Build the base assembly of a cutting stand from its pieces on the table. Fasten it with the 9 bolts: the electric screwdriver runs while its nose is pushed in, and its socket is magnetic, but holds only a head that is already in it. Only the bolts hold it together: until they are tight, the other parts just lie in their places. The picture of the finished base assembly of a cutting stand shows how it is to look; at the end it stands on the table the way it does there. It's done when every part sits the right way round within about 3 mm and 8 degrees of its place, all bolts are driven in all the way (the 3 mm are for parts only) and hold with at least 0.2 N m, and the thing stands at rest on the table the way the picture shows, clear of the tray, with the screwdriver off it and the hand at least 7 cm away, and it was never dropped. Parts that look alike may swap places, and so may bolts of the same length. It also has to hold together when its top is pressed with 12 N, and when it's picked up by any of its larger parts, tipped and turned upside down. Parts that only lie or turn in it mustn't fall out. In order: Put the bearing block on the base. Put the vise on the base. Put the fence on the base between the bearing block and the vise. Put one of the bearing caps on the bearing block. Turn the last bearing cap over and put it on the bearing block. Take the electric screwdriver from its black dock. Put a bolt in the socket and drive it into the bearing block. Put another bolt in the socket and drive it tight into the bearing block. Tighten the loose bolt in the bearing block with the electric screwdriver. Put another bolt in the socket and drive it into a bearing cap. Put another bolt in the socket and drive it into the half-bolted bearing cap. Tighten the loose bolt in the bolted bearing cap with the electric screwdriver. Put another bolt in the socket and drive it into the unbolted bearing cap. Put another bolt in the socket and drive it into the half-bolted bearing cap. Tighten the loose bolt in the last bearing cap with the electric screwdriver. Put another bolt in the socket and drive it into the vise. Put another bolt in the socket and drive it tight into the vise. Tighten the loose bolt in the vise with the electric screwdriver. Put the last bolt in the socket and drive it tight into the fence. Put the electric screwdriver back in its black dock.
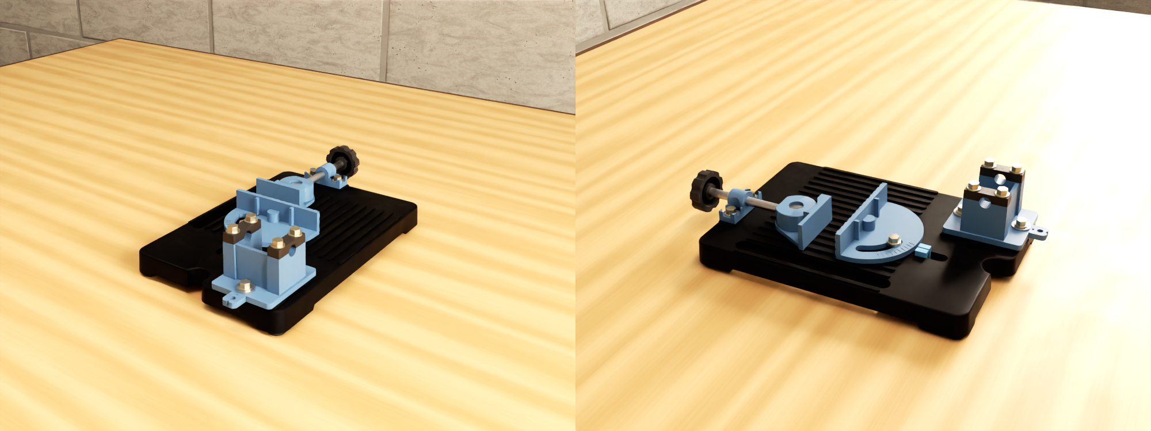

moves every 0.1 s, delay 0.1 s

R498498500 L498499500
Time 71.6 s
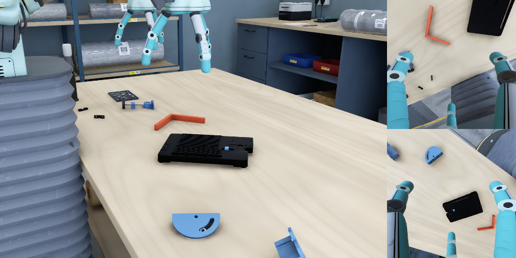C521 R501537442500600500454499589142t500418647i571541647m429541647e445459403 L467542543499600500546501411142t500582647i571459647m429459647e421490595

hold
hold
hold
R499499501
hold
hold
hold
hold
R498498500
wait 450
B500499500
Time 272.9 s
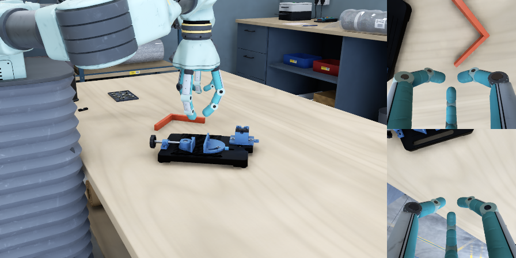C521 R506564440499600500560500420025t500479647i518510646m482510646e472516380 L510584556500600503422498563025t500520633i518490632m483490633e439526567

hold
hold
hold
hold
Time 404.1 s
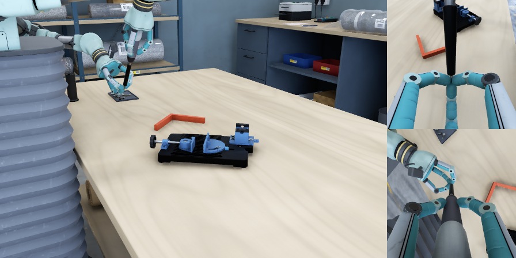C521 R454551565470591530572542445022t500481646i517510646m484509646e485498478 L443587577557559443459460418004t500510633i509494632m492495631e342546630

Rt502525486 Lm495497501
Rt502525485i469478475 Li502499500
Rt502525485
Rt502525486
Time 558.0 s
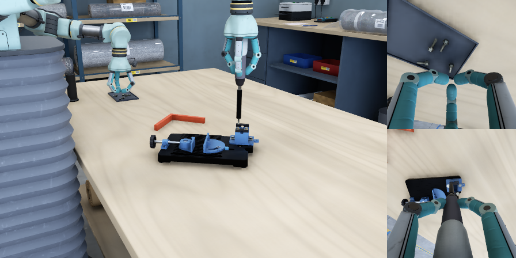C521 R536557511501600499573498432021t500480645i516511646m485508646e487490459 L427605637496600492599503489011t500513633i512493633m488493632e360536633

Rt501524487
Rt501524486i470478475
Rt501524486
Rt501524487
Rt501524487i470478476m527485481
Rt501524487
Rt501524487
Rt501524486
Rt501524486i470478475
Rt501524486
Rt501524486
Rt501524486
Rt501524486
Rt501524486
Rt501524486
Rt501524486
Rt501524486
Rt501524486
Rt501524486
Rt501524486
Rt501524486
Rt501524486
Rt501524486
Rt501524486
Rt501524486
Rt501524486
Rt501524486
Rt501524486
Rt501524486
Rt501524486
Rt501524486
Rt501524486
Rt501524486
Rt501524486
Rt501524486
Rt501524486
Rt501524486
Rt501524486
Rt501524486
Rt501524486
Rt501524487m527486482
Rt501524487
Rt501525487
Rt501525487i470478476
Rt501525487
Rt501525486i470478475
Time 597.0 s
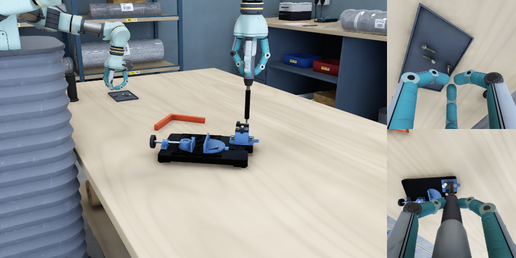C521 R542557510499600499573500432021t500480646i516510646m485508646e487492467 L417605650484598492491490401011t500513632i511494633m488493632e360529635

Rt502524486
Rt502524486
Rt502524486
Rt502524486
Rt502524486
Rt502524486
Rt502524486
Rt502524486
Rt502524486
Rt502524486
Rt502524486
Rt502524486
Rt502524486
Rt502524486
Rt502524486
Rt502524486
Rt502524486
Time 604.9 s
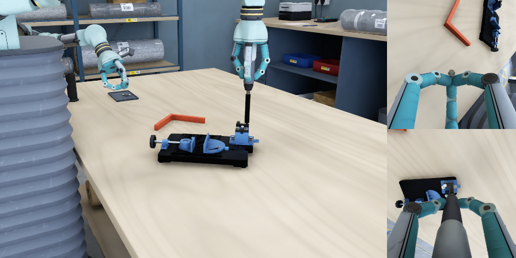C521 R543560510500600499573500432021t500480645i516510645m485508646e487494467 L442587582549571449549430448001t500509632i508496632m494497631e344552626

Rt502524487 L504499486495497497500
Rt502524487
Rt502524487 L500499497
Rt502524487
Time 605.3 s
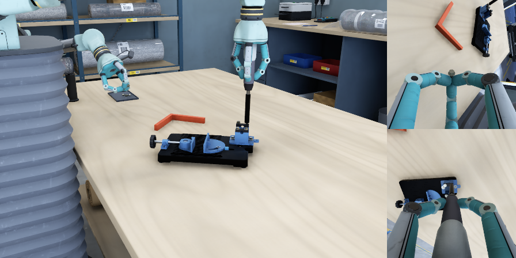C521 R543560510500600499573500432021t500480645i516510645m485508646e487494467 L443587577553566447548425455001t500509632i508496632m494496631e344558623

Rt502524487
Rt502524487
Rt502524487 Lt500496497
R498503498t502524487
R499507498t502524487
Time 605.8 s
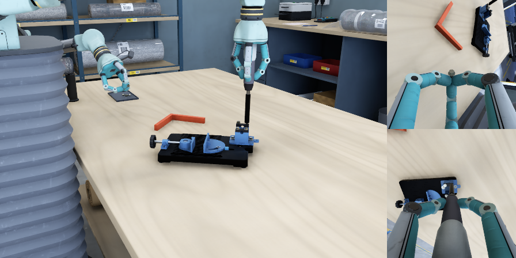C521 R543560510500600499573500432021t500480645i516510645m485508646e487494467 L443587577553566447548425455001t500509632i508496632m494496631e344558622

R499513498t502524487
R498521498t502524487
R498527498t502524487
R498528498i470482478m530484478
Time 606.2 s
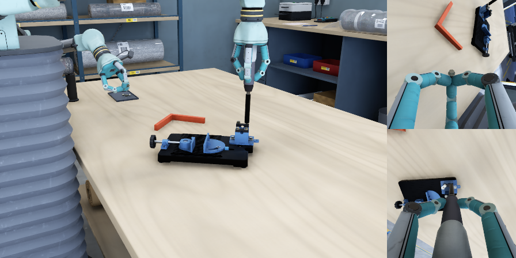C521 R543561510500600499573500432021t500481645i516510645m485508645e487495468 L443587577553566447548425455001t500509632i508496632m494496631e344558622

hold
Ri471481479
R500528498
hold
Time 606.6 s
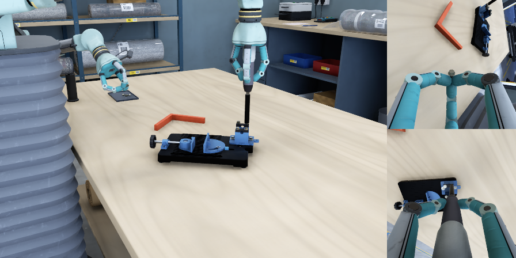C521 R542562510501600500573499432021t500481645i515511645m485508645e487497468 L443587577553566447548425455001t500509632i508496632m494496631e344558622

hold
R500528498
R500528498
hold
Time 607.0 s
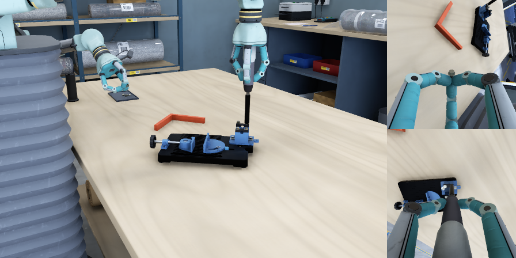C521 R542562510501600500573499432021t500481645i515511645m485508645e487497469 L443587576553566447548425455001t500509632i508496632m494496631e345558622

hold
R499528497
hold
hold
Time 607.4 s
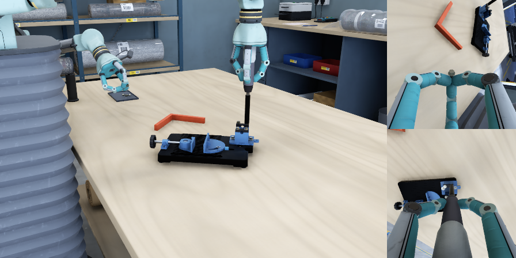C521 R542562510501600499573499432021t500481645i515511645m485508645e487497469 L443587577553566447548425455001t500509632i508496632m494496631e345558622

R500528498m529484479
hold
hold
hold
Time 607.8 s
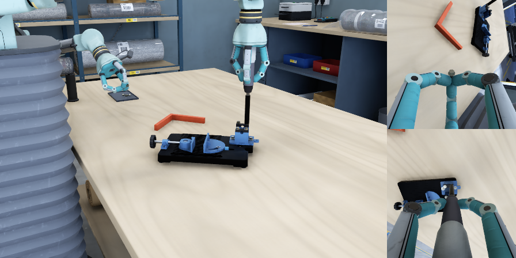C521 R542562510501600500573499432021t500481645i515511645m484508645e487497469 L443587577553566447548425455001t500509632i508496632m494496631e345558622

hold
hold
hold
hold
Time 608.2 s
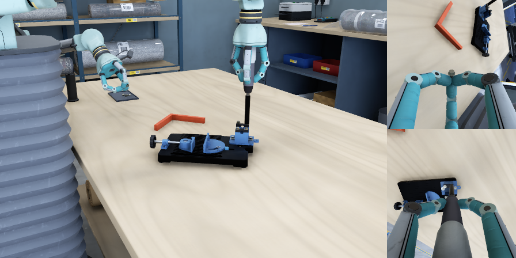C521 R542562510500600500573499432021t500481645i515511645m484508645e487497469 L443587577553566447548425455001t500509632i508496632m494496631e345558622

hold
hold
hold
hold
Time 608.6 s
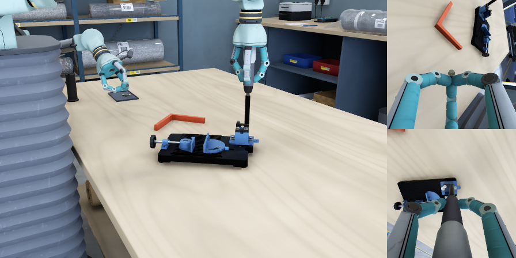C521 R542562510501600500573499432021t500481645i515511645m485508645e487497469 L443587577553566447548425455001t500509632i508496632m494496631e345558622

hold
hold
hold
hold
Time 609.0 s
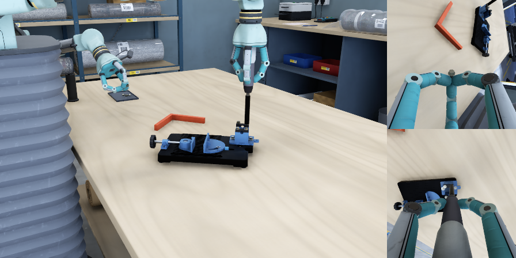C521 R542562510501600500573499432021t500481645i515511645m485508645e487497469 L443587577553566447548425455001t500509632i508496632m494496631e345558622

hold
hold
hold
hold
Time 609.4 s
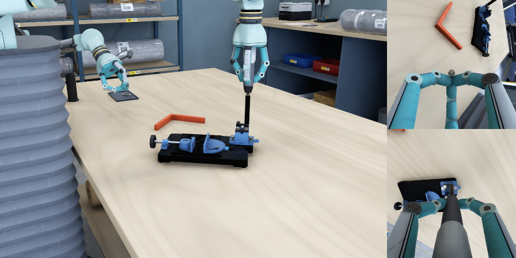C521 R542562510501600500573499432021t500481645i515511645m485508645e487497469 L443587577553566447548425455001t500509632i508496632m494496631e345558622

hold
hold
hold
R499526498
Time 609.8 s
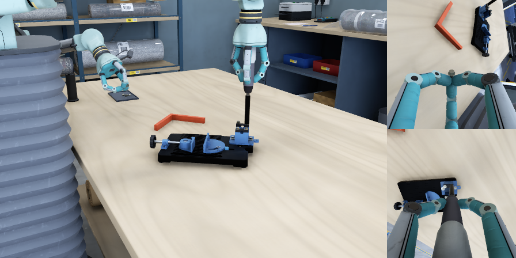C521 R542562510501600500573499432021t500481645i515511645m485508645e487497469 L443587577553566447548425455001t500509632i508496632m494496631e345558622

R499524498
R500519498
R500513498
R500507498
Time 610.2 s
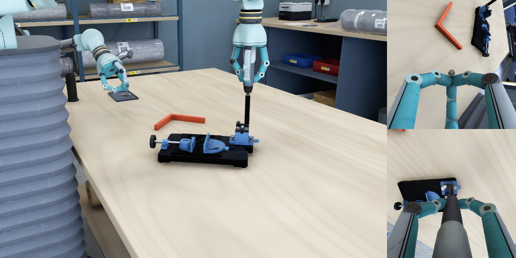C521 R542562510500600499573499432021t500481645i515511645m485508645e487497469 L443587577553566447548425455001t500509632i508496632m494496631e345558622

R499501499
R498495499
R498489499
R498485498
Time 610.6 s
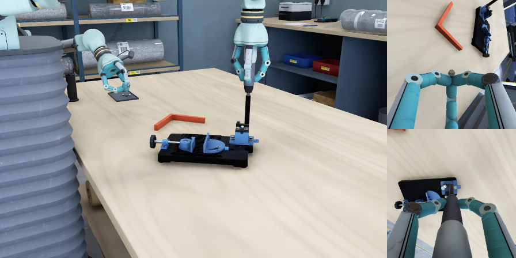C521 R543562511499600499573500432021t500481645i515511645m485508645e487496469 L444587577553566447548425455001t500509632i508496632m494496631e344558622

R498482498
R497480498
R496485499
R492491500 Li498503499
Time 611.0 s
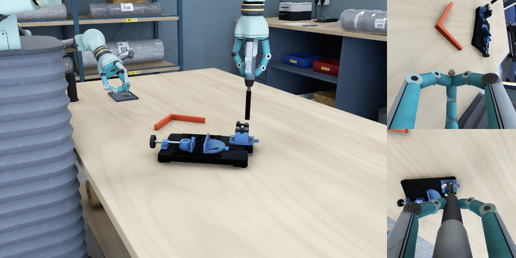C521 R543557510499600499573500432021t500481645i515511645m484508645e487492468 L444587577553566447548425455001t500509632i508496632m494496631e344558623

R486495501
R483497501
R484497501i471480478 Li498504498
R488499500 Lt500495496m503501498
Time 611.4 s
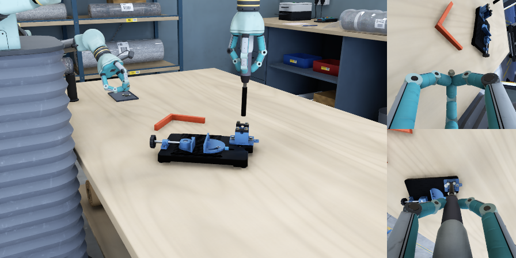C521 R539555511500600499573499432021t500481645i515511645m484508645e487489463 L444587577553566447548425455001t500509632i508495632m494496631e344558622

R493501500 Li497505497m503502498
R496502499 Lt500494495i496505496m504502497
R498503499m530484479 Li495506496m504503497
R498503498 Lt500494496i496505498m504502498
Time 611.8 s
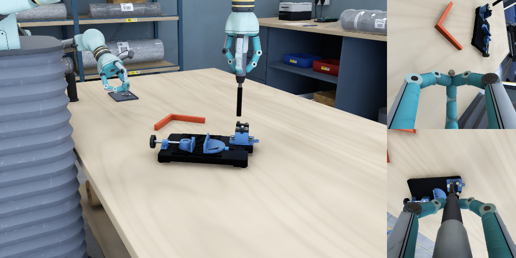C521 R537555511500600499573499432021t500481645i515511645m484508645e487489462 L444587577553566447548425455000t500509632i508496632m494497631e344558622

R498502498 Lt500495497i498504499m502501499
hold
R498499499m530484478
hold
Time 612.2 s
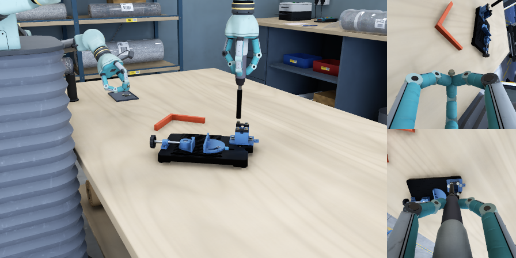C521 R537557511499600499573500432021t500481645i515511645m485508645e487490462 L444587577553566447548425455000t500509632i508496633m494497631e344558622

hold
hold
hold
hold
hold
hold
hold
hold
hold
hold
Rm530485478
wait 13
R499500499
R499503498
R499504498
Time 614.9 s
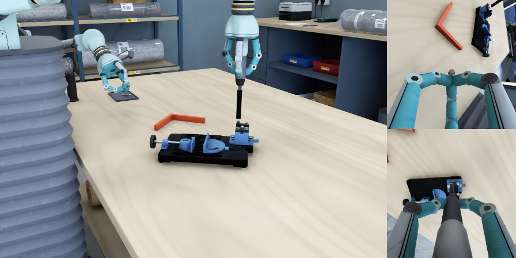C521 R537557511499600499573500432021t500481645i515511645m485508645e487490462 L444587577553566447548425455000t500509632i508496633m494497631e344558622

R498504498
R498503499
R498503499
R498504499
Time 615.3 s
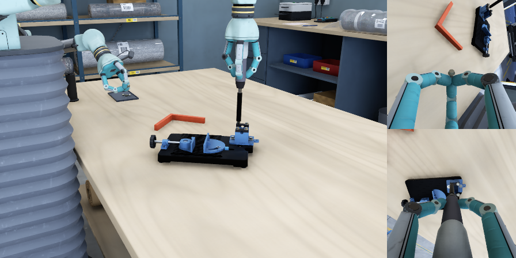C521 R537559511499600499573500432021t500481645i515511645m485508645e487491462 L444587577553566447548425455000t500509632i508496633m494497631e344558622

R499505499
R499505499
R499505499
hold
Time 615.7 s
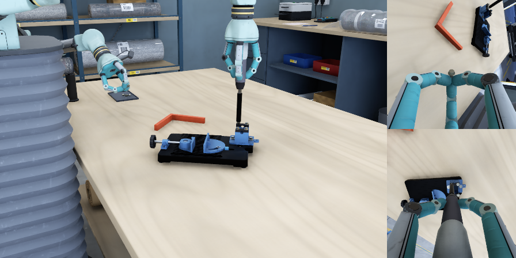C521 R537560511500600499573499432021t500481645i516511645m485508645e488492462 L443587577553566447548425455000t500509632i508496633m494497631e344558622

hold
hold
hold
hold
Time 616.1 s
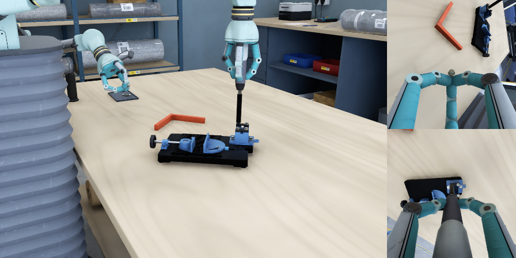C521 R537560511500600499573499432021t500481645i515511645m485508645e488492462 L443587577553566447548425455000t500509632i508496633m494497631e344558622

hold
hold
R498504498
R498509498
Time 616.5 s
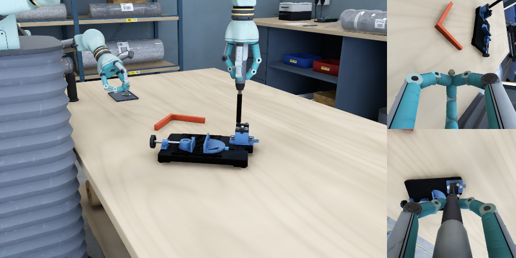C521 R537560511500600499573500432021t500481645i515511645m485508645e488492462 L443587577553566447548425455000t500509632i508496633m494497631e344558622

R499515498i471479478
R499522498
R499526498i471481478m529484478
R499526498m529484479
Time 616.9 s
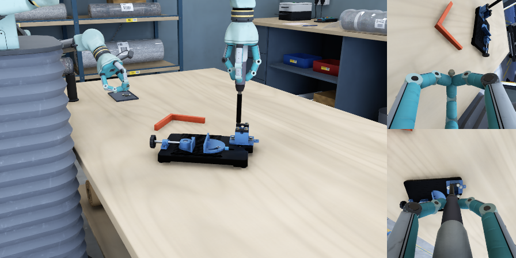C521 R537561511500600499573499432021t500481645i515511645m485508645e488493462 L443587577553566447548425455000t500509632i508496633m494497631e344558622

R500527498i471481479
hold
hold
R500527498
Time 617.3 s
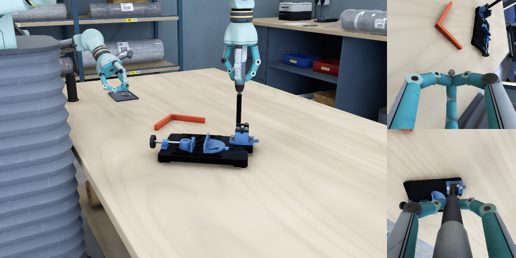C521 R536562512501600499573499432021t500481645i515512645m484508645e488494463 L443587577553566447548425455000t500509632i508496633m494497631e344558622

Li498503498
R500527497
R500528497
hold
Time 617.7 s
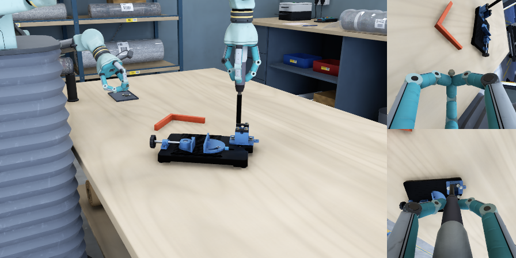C521 R537562512500600499573499432021t500481645i515512645m484508645e488494463 L443587576553566447548425455000t500509632i508495633m494497631e345558622

hold
hold
R500528497
hold
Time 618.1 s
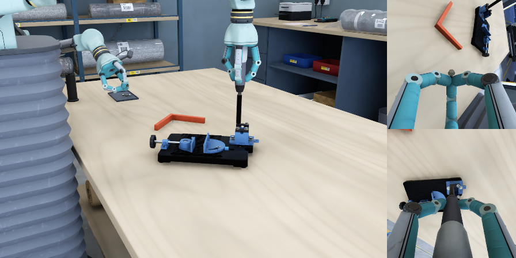C521 R537562512500600499573499432021t500481645i515512645m484508645e488494463 L443587576553566447548425455000t500509632i508495632m494497631e345558622

hold
hold
hold
hold
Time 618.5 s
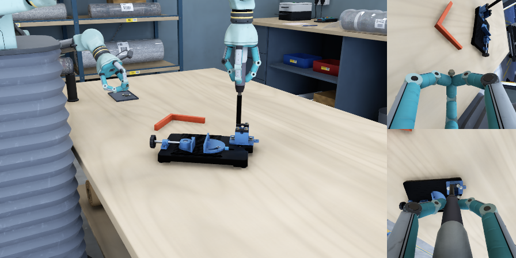C521 R537562512500600499573499432021t500481645i515512645m484508645e488495463 L443587577553566447548425455000t500509632i508495632m494497631e345558622

hold
hold
hold
hold
